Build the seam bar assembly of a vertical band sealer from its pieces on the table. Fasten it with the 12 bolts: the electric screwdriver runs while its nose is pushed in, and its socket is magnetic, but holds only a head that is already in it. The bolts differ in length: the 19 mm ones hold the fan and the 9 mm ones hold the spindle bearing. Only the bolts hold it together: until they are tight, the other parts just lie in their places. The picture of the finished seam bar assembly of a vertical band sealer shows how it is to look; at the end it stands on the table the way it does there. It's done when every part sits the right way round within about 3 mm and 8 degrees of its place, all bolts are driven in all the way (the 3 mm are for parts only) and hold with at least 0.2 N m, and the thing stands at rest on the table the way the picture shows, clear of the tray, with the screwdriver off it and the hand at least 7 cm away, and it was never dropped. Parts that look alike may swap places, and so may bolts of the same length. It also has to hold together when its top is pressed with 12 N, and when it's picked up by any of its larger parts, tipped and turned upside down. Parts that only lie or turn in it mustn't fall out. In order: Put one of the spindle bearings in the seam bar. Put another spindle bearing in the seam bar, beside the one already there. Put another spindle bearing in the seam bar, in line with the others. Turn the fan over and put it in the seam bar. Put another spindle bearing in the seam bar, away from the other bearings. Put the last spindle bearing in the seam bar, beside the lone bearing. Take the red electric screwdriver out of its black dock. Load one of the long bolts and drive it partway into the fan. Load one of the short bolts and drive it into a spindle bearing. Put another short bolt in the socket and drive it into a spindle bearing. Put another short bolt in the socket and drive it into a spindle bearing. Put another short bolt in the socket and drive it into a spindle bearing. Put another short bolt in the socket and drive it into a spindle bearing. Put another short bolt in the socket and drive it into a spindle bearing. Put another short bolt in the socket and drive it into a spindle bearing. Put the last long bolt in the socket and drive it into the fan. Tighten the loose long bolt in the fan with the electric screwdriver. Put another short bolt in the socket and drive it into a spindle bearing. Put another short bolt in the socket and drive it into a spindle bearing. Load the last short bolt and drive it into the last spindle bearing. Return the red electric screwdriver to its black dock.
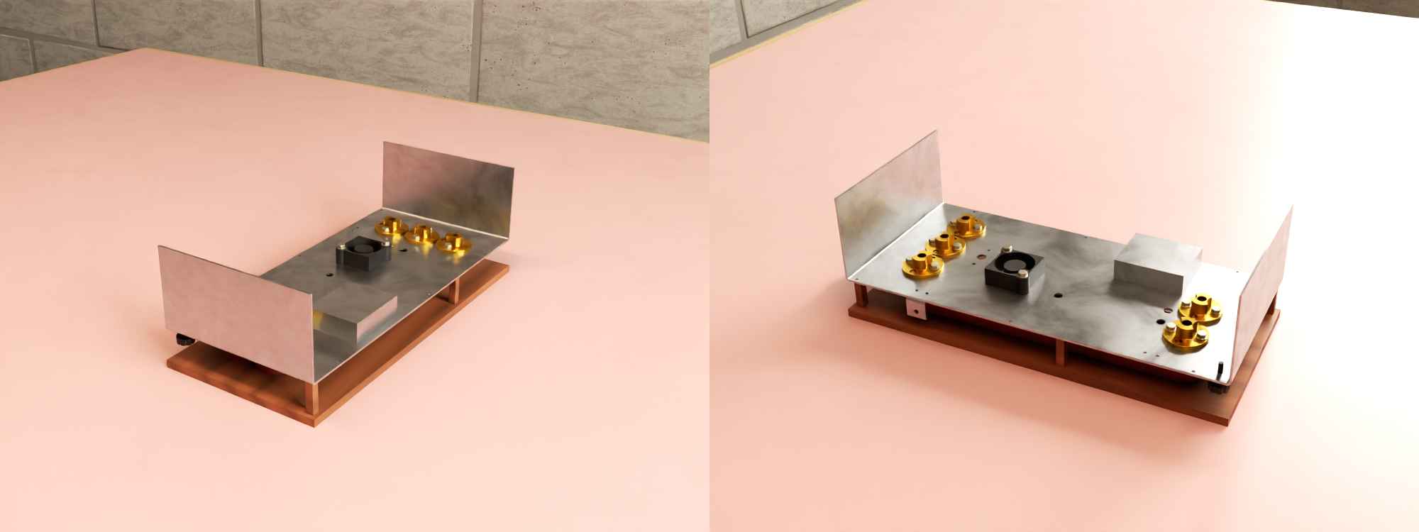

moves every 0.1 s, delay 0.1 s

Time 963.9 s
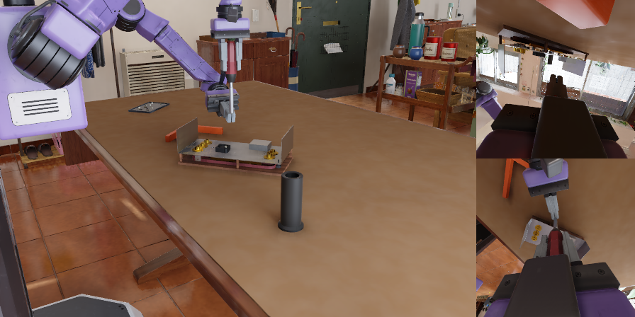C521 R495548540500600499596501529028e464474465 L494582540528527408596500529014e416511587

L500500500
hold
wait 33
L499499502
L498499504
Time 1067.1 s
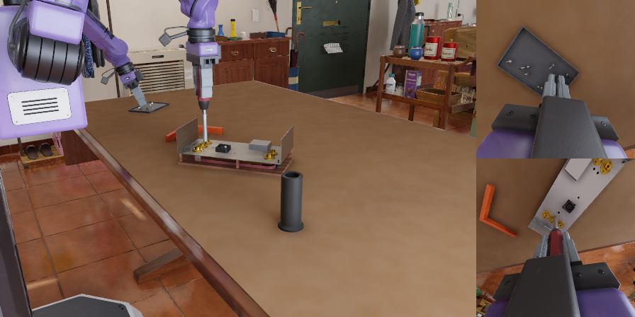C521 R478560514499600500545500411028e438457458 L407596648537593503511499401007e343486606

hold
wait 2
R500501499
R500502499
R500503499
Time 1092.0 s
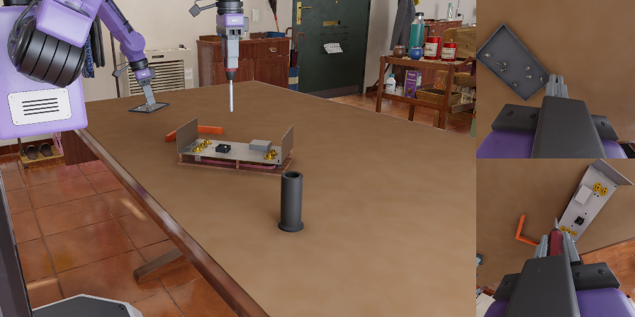C521 R496545534499600500530500404028e446465471 L420592632515599505540499408002e379471591

L540496444489474517500
L541495443487473516500
L542495443486473515500
L543495444485473514500
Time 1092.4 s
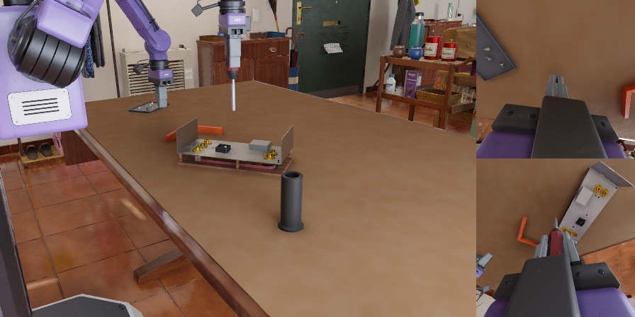C521 R496545534499600500529500404028e446466471 L433591614495600494566499425002e398473579

L544494444484474513500
L545493444483474512500
L545493444482474510500
L545492444481473509500
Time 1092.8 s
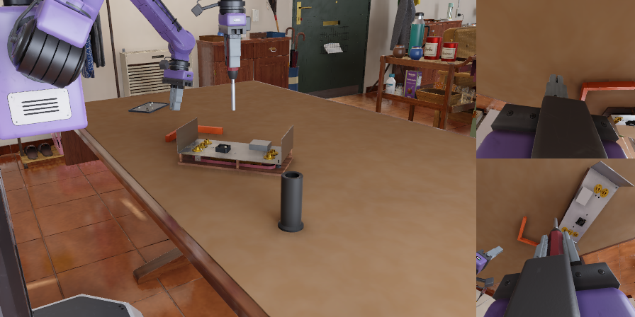C521 R496545534499600500529500404028e446466471 L448589595484595474585500447002e407480575

L546491444481473507500
L547490445480473506500
L548490445479473504500
L549491446479473503500
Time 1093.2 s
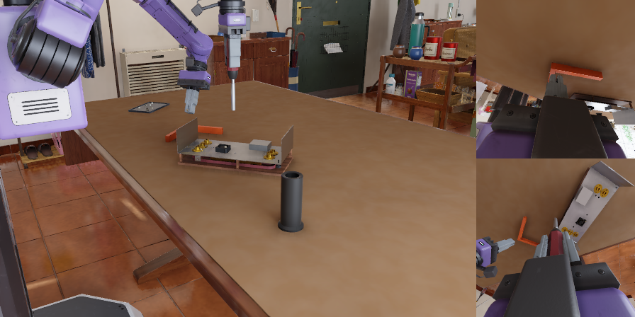C521 R496545534499600500529500404028e446466471 L463587576487586451597500475002e412487577

L550491447479473501500
L550490449480473500500
L549489450480473498500
L546489454482475497500
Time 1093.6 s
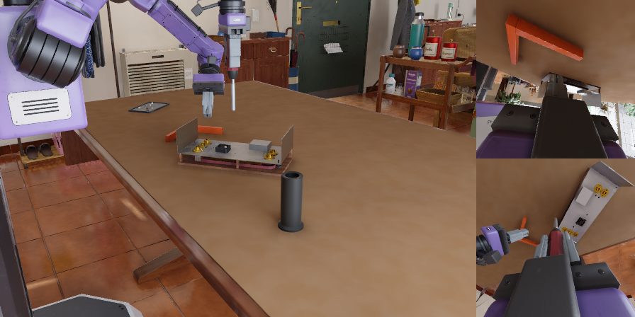C521 R496545534499600500529500404028e446466471 L479585558502572431600501504002e415493579

L540491459485479496500
L531493467489484497500e505506497
L521496476493490497500
L513498484
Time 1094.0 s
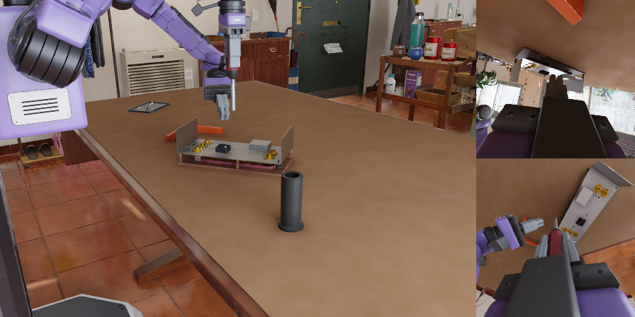C521 R496545534499600500529500404028e446466471 L491582544520560422597501526002e417496578

L507499491
L503499495
hold
hold
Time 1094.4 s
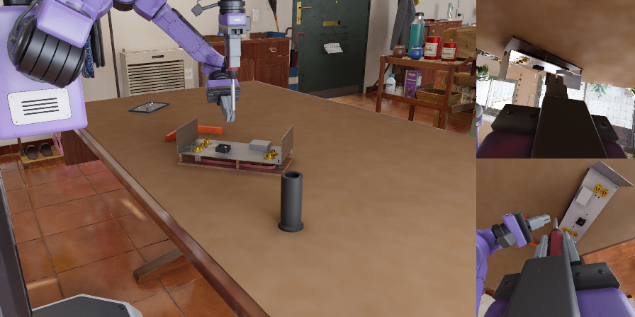C521 R496545534499600500529500404028e446466471 L494582541523558422596500528002e417496577

hold
L500499500500499500500
hold
hold
hold
